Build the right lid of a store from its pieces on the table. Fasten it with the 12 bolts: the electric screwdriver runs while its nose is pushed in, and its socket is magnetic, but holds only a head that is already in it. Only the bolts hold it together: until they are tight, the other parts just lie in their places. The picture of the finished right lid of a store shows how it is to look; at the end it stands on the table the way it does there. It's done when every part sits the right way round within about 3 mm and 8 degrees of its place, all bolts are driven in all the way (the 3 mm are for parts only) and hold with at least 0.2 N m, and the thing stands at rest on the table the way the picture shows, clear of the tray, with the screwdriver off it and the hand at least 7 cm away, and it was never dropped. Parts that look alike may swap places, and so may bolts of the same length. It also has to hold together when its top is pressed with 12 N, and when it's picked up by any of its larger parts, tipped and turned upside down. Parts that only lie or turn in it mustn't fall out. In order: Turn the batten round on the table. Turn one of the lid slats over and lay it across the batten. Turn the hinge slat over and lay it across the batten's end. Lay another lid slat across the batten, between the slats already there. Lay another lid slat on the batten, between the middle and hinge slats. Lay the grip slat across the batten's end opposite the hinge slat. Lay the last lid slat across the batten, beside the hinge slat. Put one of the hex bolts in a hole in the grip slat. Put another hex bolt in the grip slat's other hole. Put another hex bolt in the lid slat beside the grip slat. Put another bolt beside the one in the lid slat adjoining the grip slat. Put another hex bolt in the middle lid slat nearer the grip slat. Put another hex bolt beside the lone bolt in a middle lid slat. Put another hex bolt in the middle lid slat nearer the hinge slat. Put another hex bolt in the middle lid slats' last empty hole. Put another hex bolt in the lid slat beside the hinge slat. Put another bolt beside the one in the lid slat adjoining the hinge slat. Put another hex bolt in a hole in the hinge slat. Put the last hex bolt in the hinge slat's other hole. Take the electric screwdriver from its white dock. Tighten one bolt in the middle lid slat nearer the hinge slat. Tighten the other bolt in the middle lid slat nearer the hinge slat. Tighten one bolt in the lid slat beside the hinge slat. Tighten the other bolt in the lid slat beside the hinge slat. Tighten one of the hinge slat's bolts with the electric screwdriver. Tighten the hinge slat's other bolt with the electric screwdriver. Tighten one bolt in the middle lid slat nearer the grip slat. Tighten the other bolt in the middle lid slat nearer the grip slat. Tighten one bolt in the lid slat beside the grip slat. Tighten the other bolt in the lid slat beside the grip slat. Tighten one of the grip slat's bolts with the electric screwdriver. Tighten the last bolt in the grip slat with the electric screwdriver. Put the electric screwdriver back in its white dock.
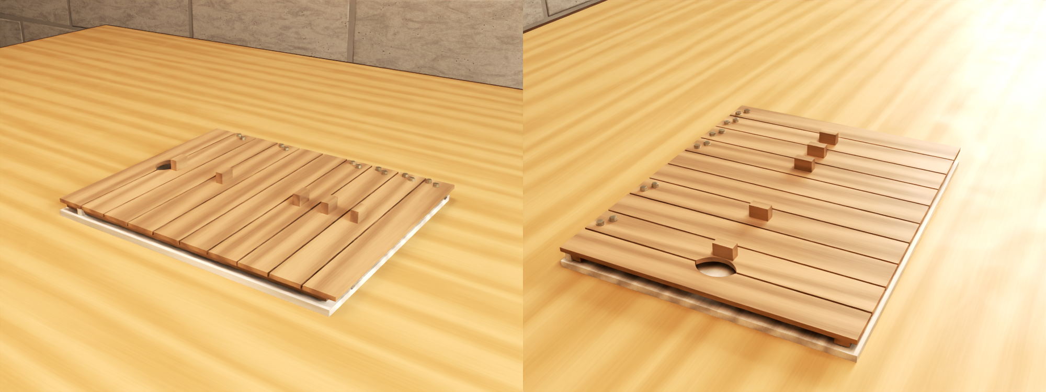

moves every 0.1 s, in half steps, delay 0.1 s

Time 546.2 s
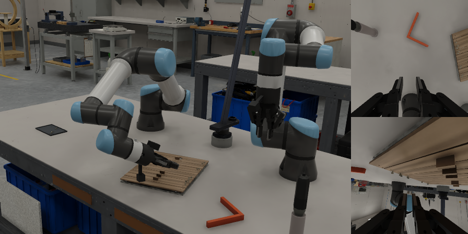C517 R504652605581546536454513588010 L578608569500600498425501566028

R426492570472500505500
R424494569473500508500
R426494570473498508500
R428494570475498508500
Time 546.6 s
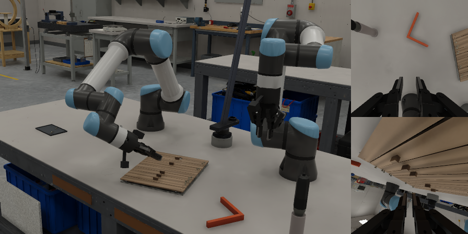C517 R487651620580554525453530583010 L578608569500600498425501566028

R428494570475498510500
R426496570476498512500
R426496570477498510500
R426496570479496511500
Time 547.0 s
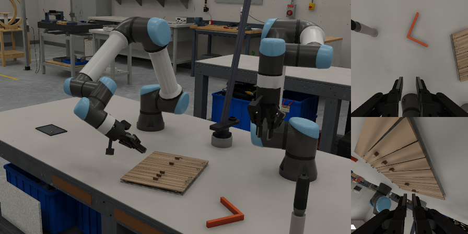C517 R469650637576564513450543575010 L578608569500600498425501566028

R426498570480496513500
R426500570479496515500
R427502568481496516500
R427500568483496516500
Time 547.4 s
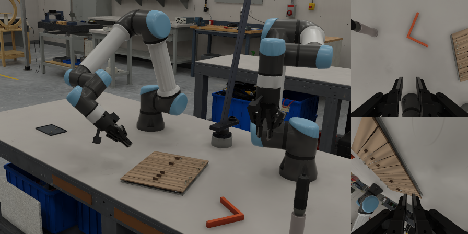C517 R456650651570572505445549567010 L578608569500600498425501566028

R424500569483496516500
R426500570485496517500
R428502570487496517500
R427502568487494517500
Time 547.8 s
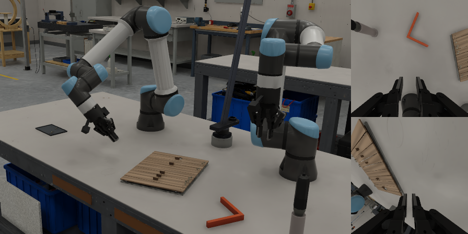C517 R440650666561579497438550560010 L578608569500600498425501566028

R424502569487494517500
R426504570489494518500
R426504570491496518500
R425504567493496519500
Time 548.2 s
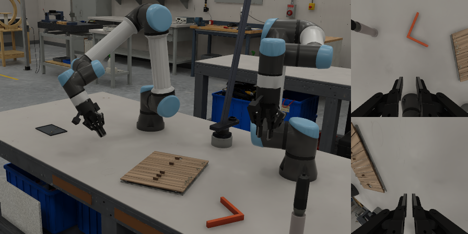C517 R424651682551586491429547553010 L578608569500600498425501566028

R425506567495494519500
R424506569497494520500
R422506569497494520500
R422504569497494520500
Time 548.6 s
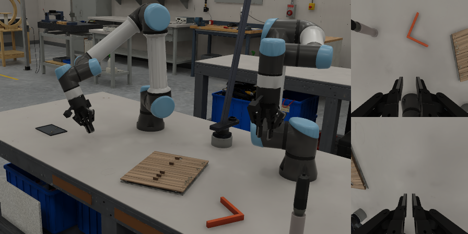C517 R408652697539591489422540548010 L578608569500600498425501566028

R424506571499496520500
R424508571501496519500
R424508569502494517500
R426508572503494519500
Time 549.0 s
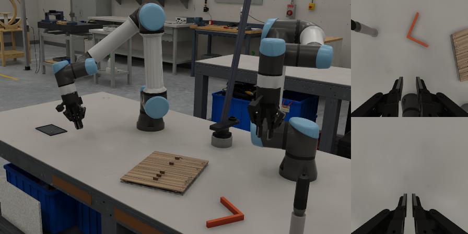C517 R389653715526596489415528544010 L578608569500600498425501566028

R425510574503496519500
R424510569504496517500
R422512571506496516500
R422510571508496517500
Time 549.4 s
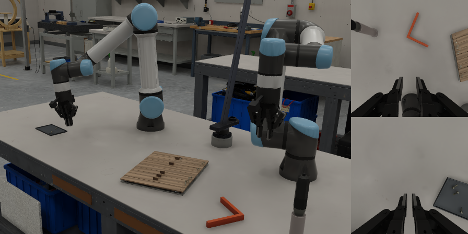C517 R373656731514599491411516542010 L578608569500600498425501566028

R424512569510496517500
R422512571510496517500
R430516564509496515500
R441518553507496512500
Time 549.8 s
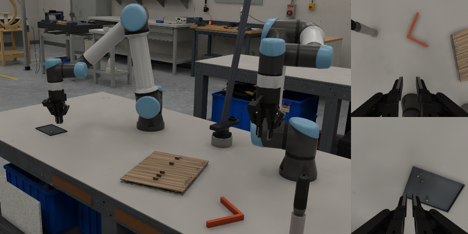C517 R359658744504600497408505540010 L578608569500600498425501566028

R460518535506498508500
R477516517
R488512505501500502500
hold
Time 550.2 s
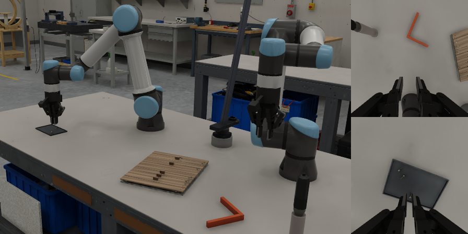C517 R352662751500600500408500539010 L578608569500600498425501566028

hold
R500498500
hold
R500500500
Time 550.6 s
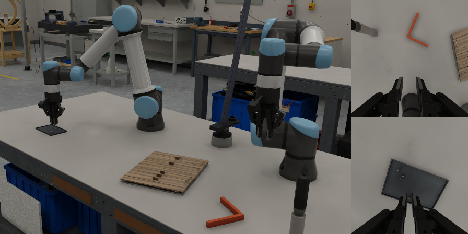C517 R352662751500600500408500539010 L578608569500600498425501566028

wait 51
R501508502
R502516507
R504524509501500502500
R504526509
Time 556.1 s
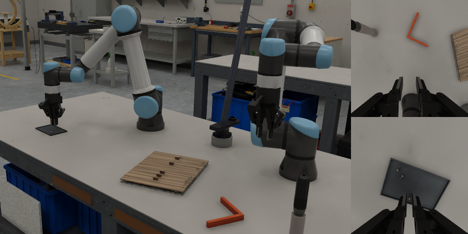C517 R352664752500600500408499539010 L578608569500600498425501566028

R502522507
R501516502
R500510500
R500506500
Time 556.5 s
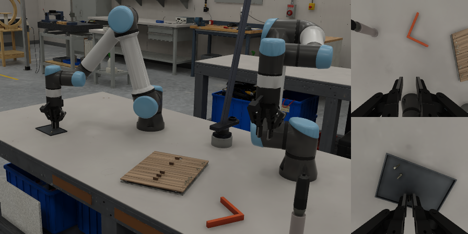C517 R353668753499600501408499539010 L578608569500600498425501566028

R500502500
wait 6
R500502500500500500497
hold
hold
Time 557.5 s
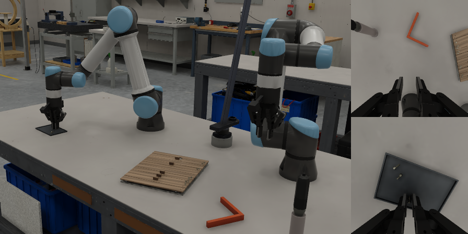C517 R353669753499600501408499539006 L578608569500600498425501566028

hold
hold
R499500498
hold
R495500495
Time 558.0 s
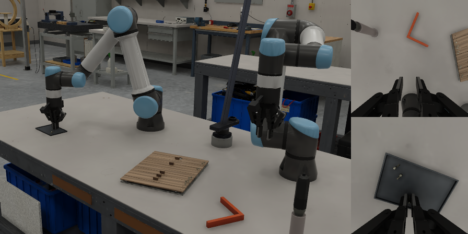C517 R353669753499600501408498539006 L578608569500600498425501566028

R493500494
R494500492
R493500494
hold
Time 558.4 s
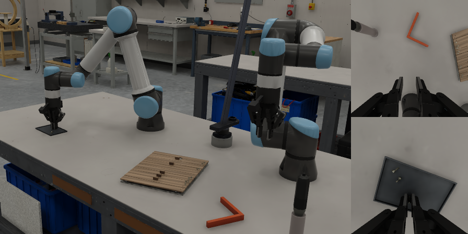C517 R352669751499600501408498539006 L578608569500600498425501566028

R498500499500500500504
hold
hold
R502500501
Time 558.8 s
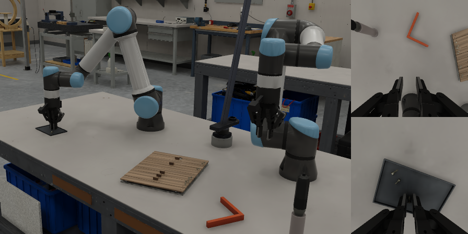C517 R351669751499600501408498539011 L578608569500600498425501566028

R503500503498500499500
R503498505
R500500506498500501500
R500500506
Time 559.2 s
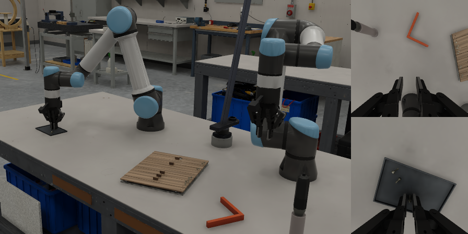C517 R352669751499600500408499539010 L578608569500600498425501566028

R503500505498500501500
R503498505
R503500505498500499500
R503500505498500501500
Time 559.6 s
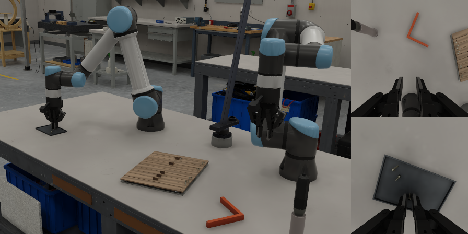C517 R352668753498600499408498539010 L578608569500600498425501566028

R502500507498500501500
R502498507498500501500
hold
R501502502
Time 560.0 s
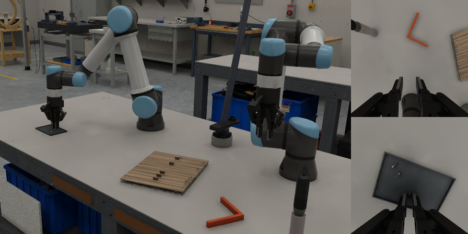C517 R352668754497600497408498539010 L578608569500600498425501566028

hold
R500502500
hold
R500502500
R500502500498500499500
hold
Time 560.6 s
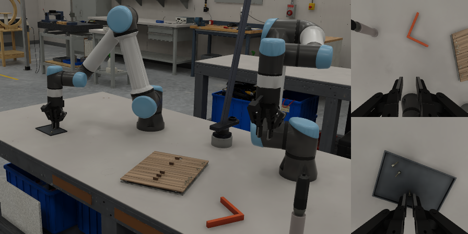C517 R353669754497600497408498539010 L578608569500600498425501566028

hold
hold
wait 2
R500502500500500500489
hold
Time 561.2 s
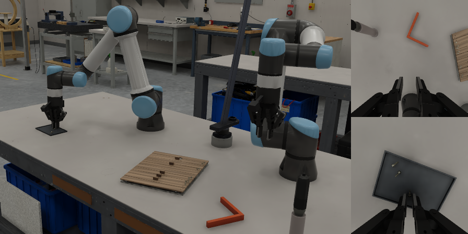C517 R353669754497600496408499539010 L578608569500600498425501566028

hold
hold
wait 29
R500494500
R500484500
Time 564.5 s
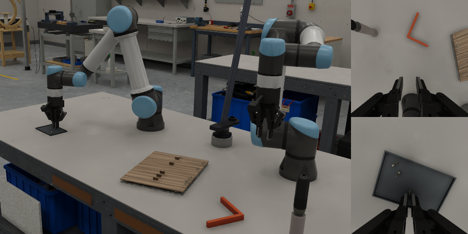C517 R353668754497600496408499539006 L578608569500600498425501566028

R506470493
R517460482499500496500
R534460465496502493500
R551470447493502488500
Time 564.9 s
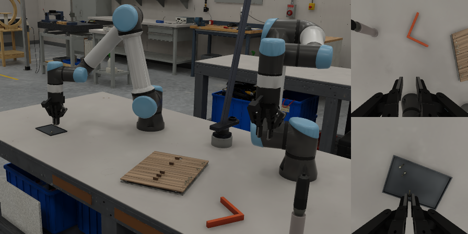C517 R356661750499600495408501539006 L578608569500600498425501566028

R564480436491502485500
R570486427491504485500
R571488425492504483500
R573486426492504482500
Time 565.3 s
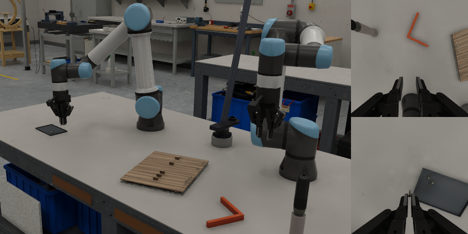C517 R371657735509599489410513541006 L578608569500600498425501566028

R575488424492504482500
R574490428494504482500
R575490426497504481500
R570490429497504481500
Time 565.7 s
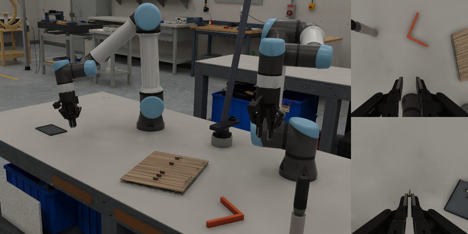C517 R385655721519597486413524543006 L578608569500600498425501566028

R570490427497504481500
R572492428499504479500
R573494426501504480500
R572496428503504480500
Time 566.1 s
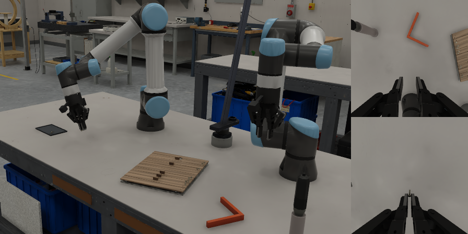C517 R403653703534593485419537546006 L578608569500600498425501566028

R570494429503504480500
R570494429503504480500
R572494428506504479500
R575496426507504479500
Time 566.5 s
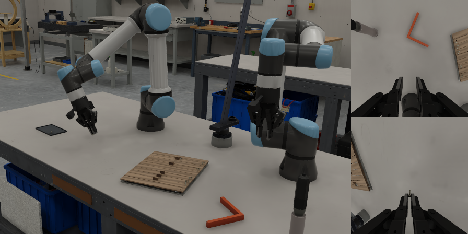C517 R418652688546588487426546550006 L578608569500600498425501566028

R572496428509504482500
R573496426509504482500
R571496425511504480500
R571498425513504481500
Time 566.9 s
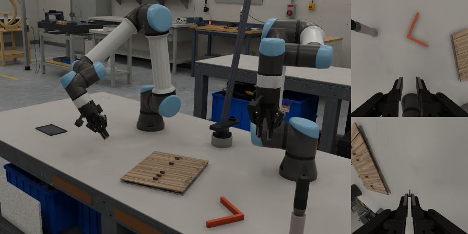C517 R432651674555583492433550554006 L578608569500600498425501566028

R573498426513504481500
R573500426513504483500
R572500428515504483500
R572500428519504484500
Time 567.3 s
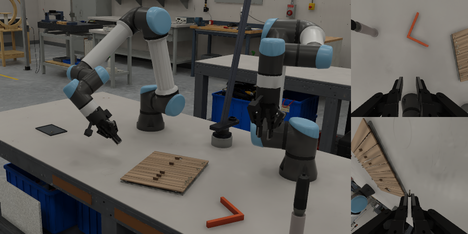C517 R449651656566575500442552563006 L578608569500600498425501566028

R570500427519504484500
R571500425519502484500
R570502427520502487500
R572504428522502487500
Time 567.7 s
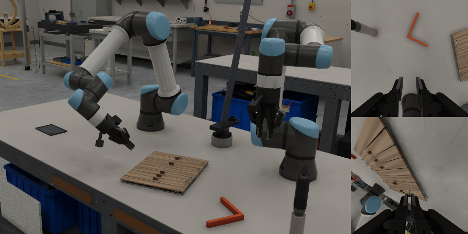C517 R465650640573567510447547571006 L578608569500600498425501566028

R570504427522504487500
R570506427523502490500
R570506429523502490500
R572504428523502490500
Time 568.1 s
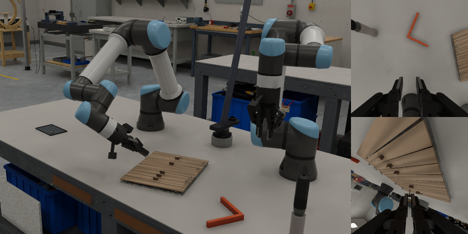C517 R480651625578559520452537579006 L578608569500600498425501566028

R570504429525502492500
R572504428527500492500
R572506430527500492500
R570508427528500495500
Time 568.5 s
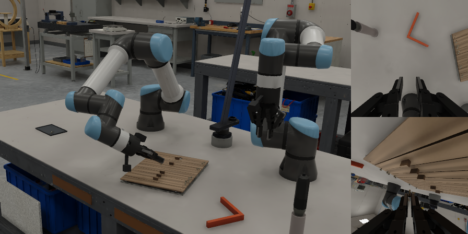C517 R496652609581550531453524585006 L578608569500600498425501566028

R568510429528500497500
R567512433526498496500
R556518444522500495500
R539528461517500496500
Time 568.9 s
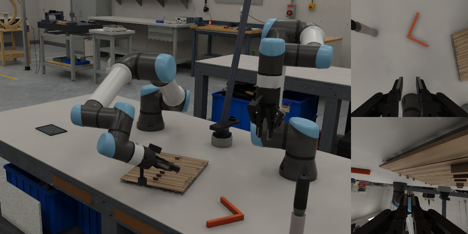C517 R510654595581542540453508588006 L578608569500600498425501566028

R521532474511500497500
R509532488 L500500500
R501524496
R500514500
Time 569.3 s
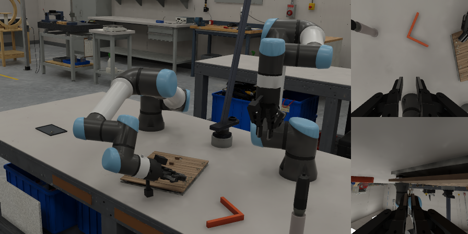C517 R513660592582539542453504588006 L578608569500600498425501566028

R498506499
R498502499
hold
hold
hold
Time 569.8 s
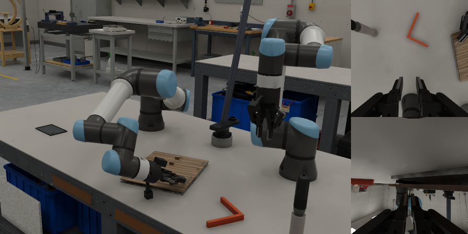C517 R513661592582539542453504588006 L578608569500600498425501566028

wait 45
R500502500
R500504500
R500506500
hold
R500502500
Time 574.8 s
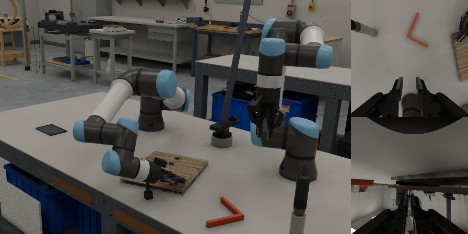C517 R513662592582539542453504588006 L578608569500600498425501566028

R500502500
hold
R500502500
hold
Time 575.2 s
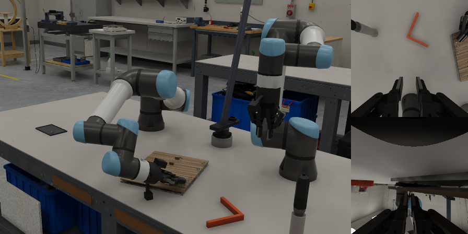C517 R513662592582539542453504588006 L578608569500600498425501566028

hold
R500502500
hold
hold
hold
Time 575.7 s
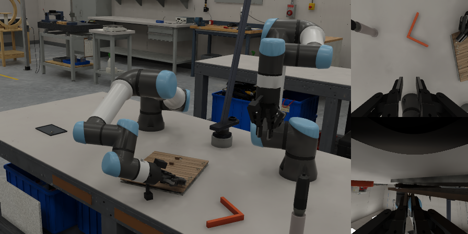C517 R513663592582539542453504588006 L578608569500600498425501566028

hold
R500502500
hold
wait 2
R502502501
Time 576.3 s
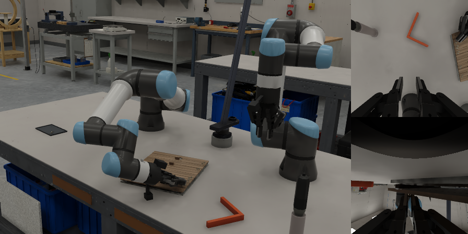C517 R513663592582539542453504588006 L578608569500600498425501566028

R500502500
hold
R499500498
hold
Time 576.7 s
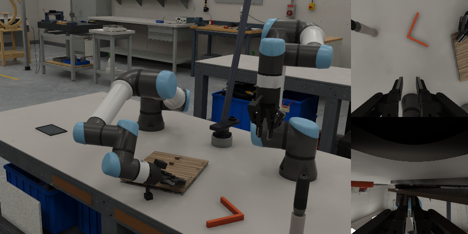C517 R513663592582539542453504588006 L578608569500600498425501566028

R500502500
hold
R500502500
hold
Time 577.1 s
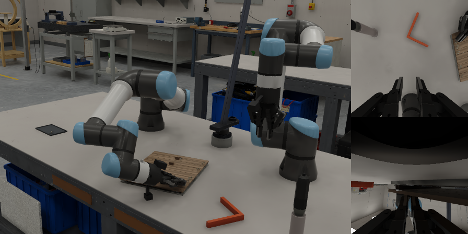C517 R513664592582539542453504588006 L578608569500600498425501566028

hold
hold
hold
hold
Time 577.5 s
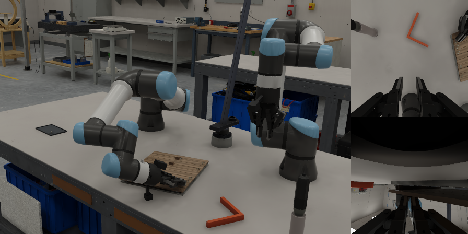C517 R513664592582539542453504588006 L578608569500600498425501566028

hold
hold
hold
hold
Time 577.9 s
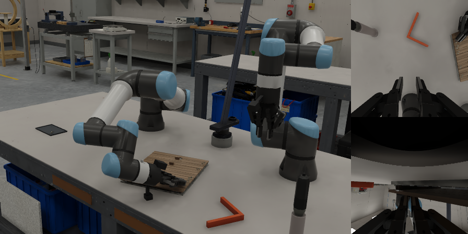C517 R513664592582539542453504588006 L578608569500600498425501566028

R500500500500500500514
R500500500500500500508
hold
R500496500
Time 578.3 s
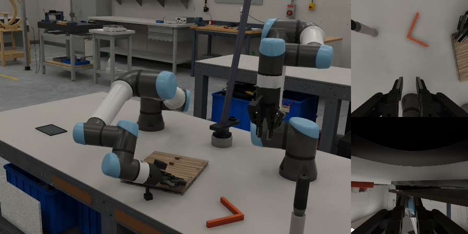C517 R513664592582539542453504588014 L578608569500600498425501566028

R500488500
R499472502498500499500
R495458505496500499505
R482452514490498499500
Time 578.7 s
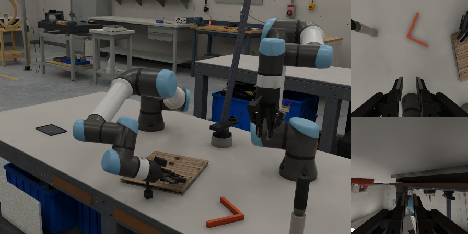C517 R512658592582539542453505588017 L578608569500600498425501566028

R466458528482496497500
R449470545470494496500
R434482557462492496500
R428490564457490497500
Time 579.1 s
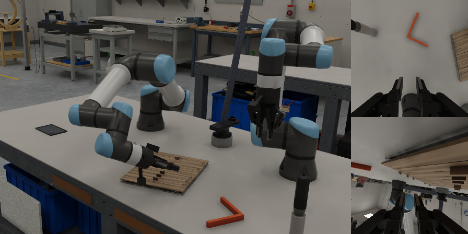C517 R502651601581545536449525583019 L578608569500600498425501566028

R425494565457490499500
R425494565456490501500
R423492567456488501500
R425494565460486504500
